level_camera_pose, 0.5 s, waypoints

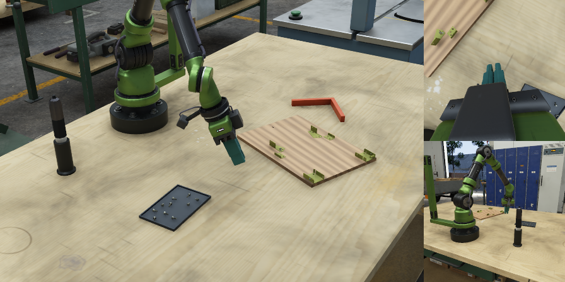R 49 680 1154, 38 92 -1, -2 0 -100, 6. Camera 1503, -1 48 88, 100 2 0
R512670539538592499498500400006

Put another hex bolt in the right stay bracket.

R536672554509600500503500400000
